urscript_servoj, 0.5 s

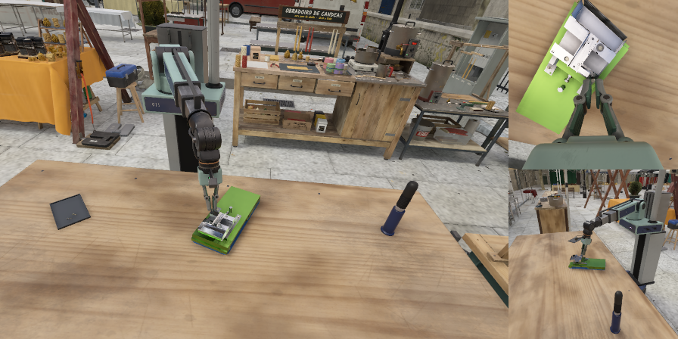R joints -24 81 66 66 -2 -66 7, 638 254 84, 25 7 -97, 30 -95 0, 6. Torso joints 670. Base. Camera 1279 359 686, -82 4 -57, -1 100 8
servoj([-0.4226, 1.4073, 0.066, 0.066, -0.0404, -1.1472, 0.1297])
rq_move(238)
set_torso([0.670])
set_base([0.000, 0.000, 0.0000])

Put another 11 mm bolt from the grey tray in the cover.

servoj([-0.4247, 1.4048, 0.066, 0.066, -0.0479, -1.1469, 0.1321])
rq_move(199)
